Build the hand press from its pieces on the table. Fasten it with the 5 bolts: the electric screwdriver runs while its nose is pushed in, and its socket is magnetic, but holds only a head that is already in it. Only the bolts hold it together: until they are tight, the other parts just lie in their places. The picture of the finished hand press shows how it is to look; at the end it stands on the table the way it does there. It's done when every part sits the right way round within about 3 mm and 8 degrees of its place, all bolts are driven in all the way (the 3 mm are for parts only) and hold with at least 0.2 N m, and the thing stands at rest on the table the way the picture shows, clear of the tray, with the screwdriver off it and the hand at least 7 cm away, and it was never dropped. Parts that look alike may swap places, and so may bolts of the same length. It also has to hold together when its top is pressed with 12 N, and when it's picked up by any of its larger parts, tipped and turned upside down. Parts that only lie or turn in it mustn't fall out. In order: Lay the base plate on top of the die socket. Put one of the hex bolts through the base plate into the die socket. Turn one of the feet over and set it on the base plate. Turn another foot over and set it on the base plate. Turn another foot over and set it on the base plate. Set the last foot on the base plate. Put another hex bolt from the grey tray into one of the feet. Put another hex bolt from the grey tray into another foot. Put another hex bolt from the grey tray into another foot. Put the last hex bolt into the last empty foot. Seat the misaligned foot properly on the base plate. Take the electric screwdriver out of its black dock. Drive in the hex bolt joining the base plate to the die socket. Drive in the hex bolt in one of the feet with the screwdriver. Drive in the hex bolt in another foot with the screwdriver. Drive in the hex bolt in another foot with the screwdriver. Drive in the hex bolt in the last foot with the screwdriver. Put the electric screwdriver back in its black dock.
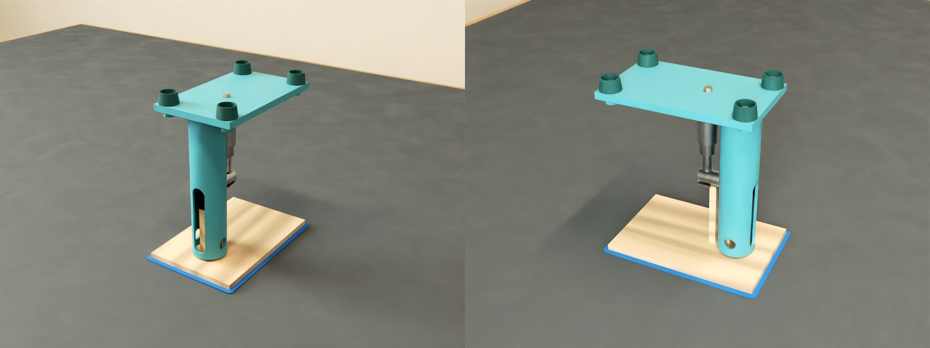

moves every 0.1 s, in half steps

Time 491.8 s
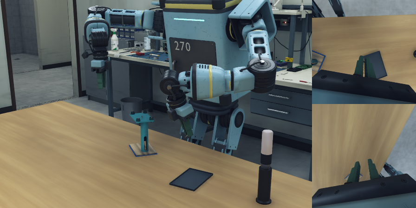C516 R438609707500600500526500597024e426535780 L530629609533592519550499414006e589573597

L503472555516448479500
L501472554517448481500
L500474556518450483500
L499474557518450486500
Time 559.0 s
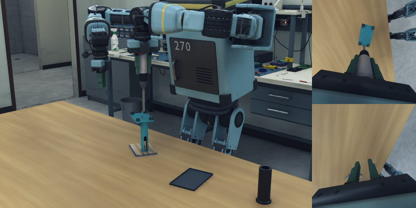C516 R438609707500600500526500597024e426534780 L487582646500600501596500526032e552530603

L501542496
L501530498
L501518498
L500508500
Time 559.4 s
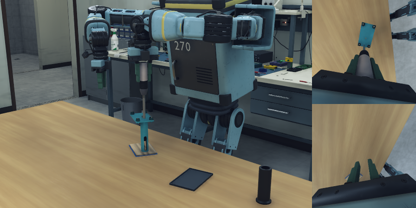C516 R438608707500600500526500597024e426534780 L487588645500600501597500526032e552534603

L500506500
L500506500
L502506501
L502504501
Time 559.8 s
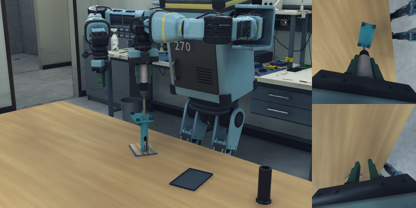C516 R438608707500600500526500597024e426534780 L488590645500600501597500526032e552535603

L500500500
hold
hold
hold
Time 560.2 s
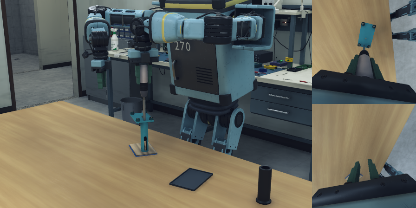C516 R438609707500600500526500597024e426534780 L487590645500600501596500526032e552535603

hold
hold
L500500500
L500502500
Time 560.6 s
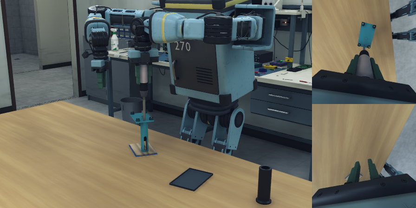C516 R438608707500600500526500597024e426534780 L487590645500600501597500526032e552535603

hold
hold
hold
hold
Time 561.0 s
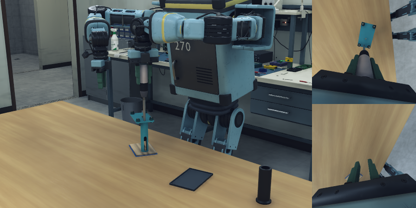C516 R438609707500600500526500597024e426534780 L487590645500600501596500526032e552535603

hold
hold
hold
hold
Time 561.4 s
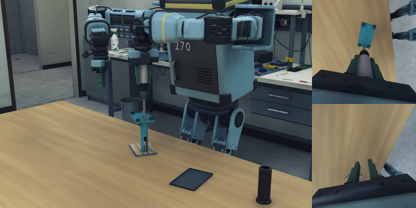C516 R438609707500600500526500597024e426534780 L488590645500600501596500526032e552535603

hold
hold
hold
hold
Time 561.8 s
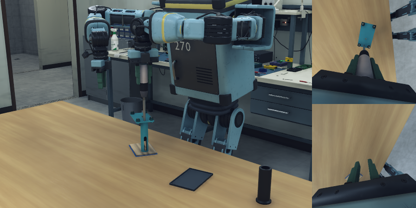C516 R438609707500600500526500597024e426534780 L488590645500600501597500526032e552535603

hold
hold
hold
hold
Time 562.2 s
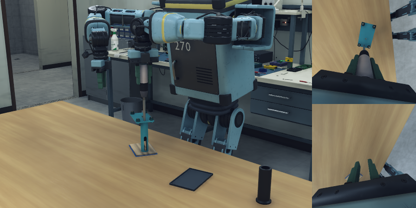C516 R438608707500600500526500597024e426534780 L488590645500600501597500526032e552535603

hold
hold
hold
hold
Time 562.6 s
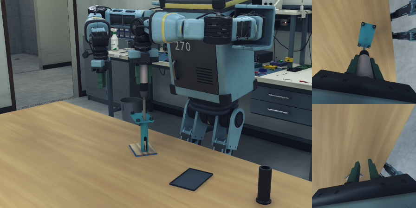C516 R438608707500600500526500597024e426534780 L488590645500600501596500526032e552535603

hold
hold
hold
hold
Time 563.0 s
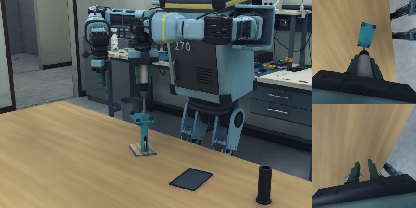C516 R438608707500600500526500597024e426534780 L488590645500600501596500526032e552535603

hold
hold
hold
hold
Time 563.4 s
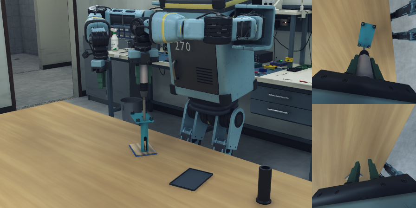C516 R438608707500600500526500597024e426534780 L488590645500600501596500526032e552535603

hold
hold
hold
hold
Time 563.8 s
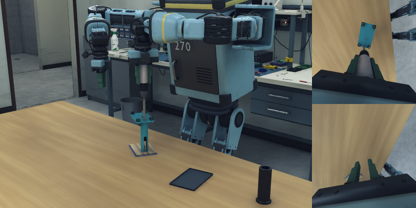C516 R438608707500600500526500597024e426534780 L488590645500600501596500526032e552535603

hold
hold
hold
hold
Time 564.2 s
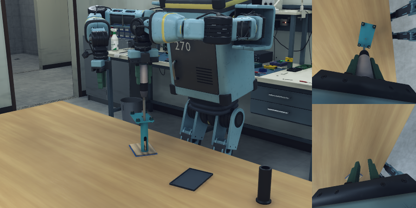C516 R438608707500600500526500597024e426534780 L488590645500600501596500526032e552535603

hold
L500492500
L500478500e500482500
L499464504
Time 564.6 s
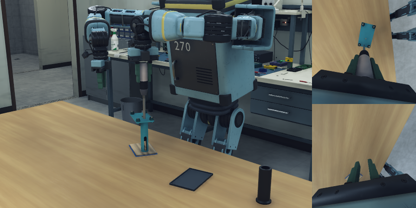C516 R438609707500600500526500597024e426534780 L487587645500600501597500526032e552534603

L497464510
L494472521
L490490533498500499500
L490500533
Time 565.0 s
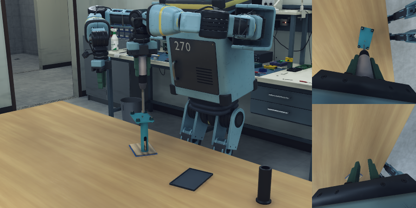C516 R438608707500600500526500597024e426534781 L486583649500600500596499526032e549531605

L495502519
hold
hold
hold
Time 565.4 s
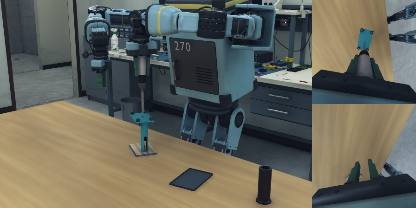C516 R438608707500600500526500597024e426534781 L486584651501600500596499526032e548531606

hold
hold
hold
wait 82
L498500499501500498500
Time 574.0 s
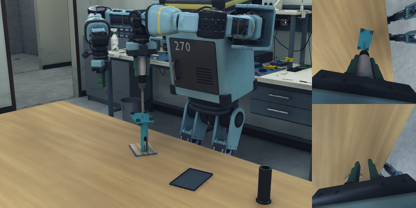C516 R438608707500600500526500597024e426534781 L486584652501600500596499526032e548531606

L495502496505500496500
L492506494508500496500
L490506493509500495500
L492508494511500496500
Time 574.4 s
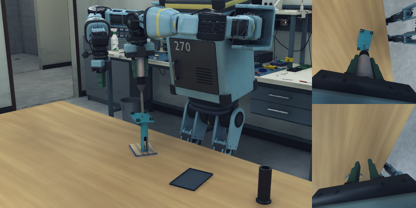C516 R438609707500600500526500597024e426534781 L484585650504600505596495526032e547533606

L492508494511500496500
L494510495
L497510498
L498508499500500500500
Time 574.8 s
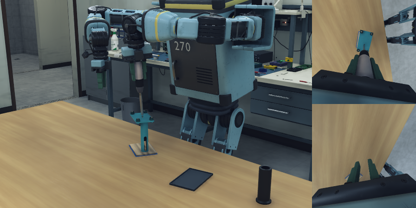C516 R438608707500600500526500597024e426534781 L483587649506599510596492526032e547536606

L500504500
L500502500
L500502500
L500502500
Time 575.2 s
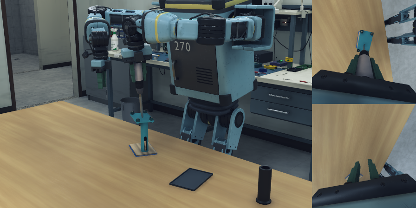C516 R438608707500600500526500597024e426534781 L483589649506599510596492526032e547536606

hold
hold
hold
hold
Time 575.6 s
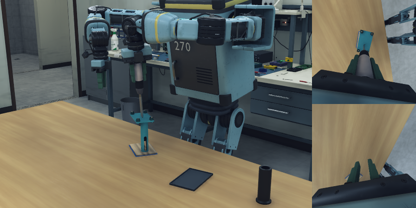C516 R438609707500600500526500597024e426534781 L483589649506599510596492526032e547536606

hold
hold
hold
L502498501
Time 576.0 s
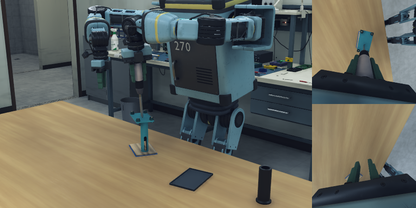C516 R438609707500600500526500597024e426534781 L483589649506599510596492526032e547536606

hold
L500498503
L500498503
L502498504
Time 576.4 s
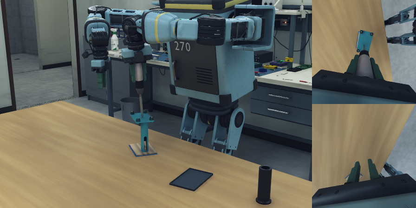C516 R438608707500600500526500597024e426534781 L483589650506599510596492526032e547536606

hold
hold
L500500500
L500500500501504498500
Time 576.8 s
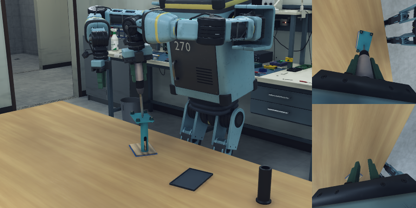C516 R438608707500600500526500597024e426534781 L483589650506599510596492526032e547536606

L500500500502518501500
L500500500502532504500
L500498500502536504500
L500498500502536504500e500498500
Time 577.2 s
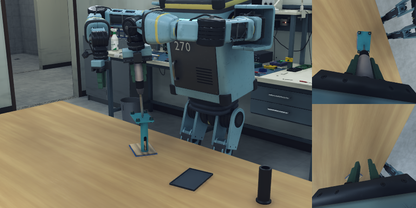C516 R438608707500600500526500597024e426534781 L483589650506599510600494507032e547537606

L500498500502538504500
L500498500502538504500
L500500500503536502500
L500500500503536502500
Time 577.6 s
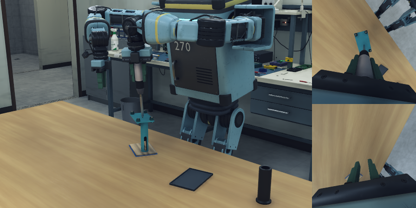C516 R438608707500600500526500597024e426534781 L483589650505599511598497479032e547538606

L500498500502536504500
L502498501500528503500
L502498504497500500500
L504498505493474500500
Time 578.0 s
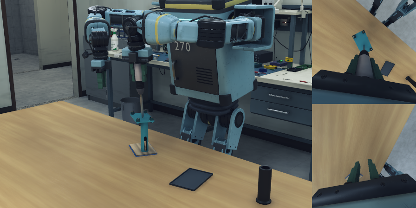C516 R438608707500600500526500597024e426534781 L483589650505599510593499464032e547538606

L505498506493464500500e500486503
L505498506493462500500
L504498505493462500500
L504500508493464500500
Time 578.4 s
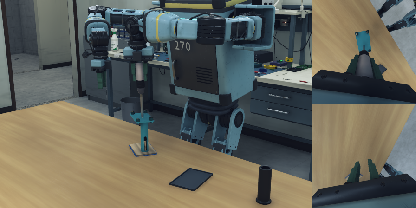C516 R438608707500600500526500597024e426534780 L484589652503600505600498491032e547536606

L504498508493464500500
L505498506494464501500
L505498506494462501500
L505500506494468501500
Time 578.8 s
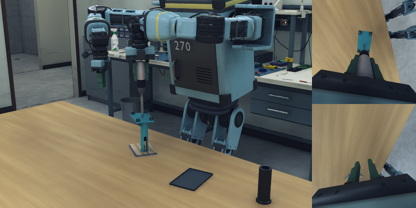C516 R438609707500600500526500597024e426534780 L485589653501600502599498515032e546535607

L503498502497482500500
hold
L500500500
hold
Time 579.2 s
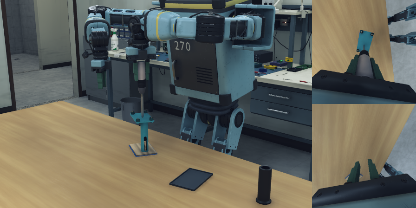C516 R438609707500600500526500597024e426534780 L485589654501600500596499527032e546535607

hold
hold
hold
hold
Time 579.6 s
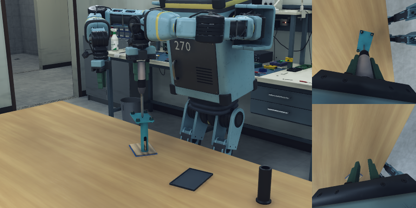C516 R438608707500600500526500597024e426534780 L485589654501600500596499526032e546535607

hold
hold
hold
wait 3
L500500500498500499500
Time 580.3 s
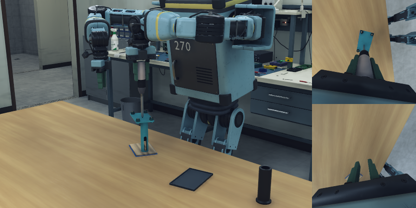C516 R438609707500600500526500597024e426534780 L485589654501600500596499526032e546535607

hold
hold
L501500498
hold
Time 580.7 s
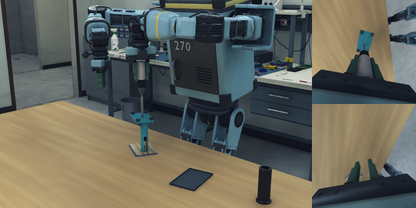C516 R438609707500600500526500597024e426534780 L485589654501600500596499526032e546535607

hold
hold
L501502498
L501508498
L501512498
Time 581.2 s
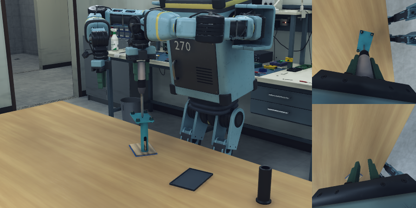C516 R438608707500600500526500597024e426534780 L485589654501600500596499526032e546535607

hold
hold
hold
hold
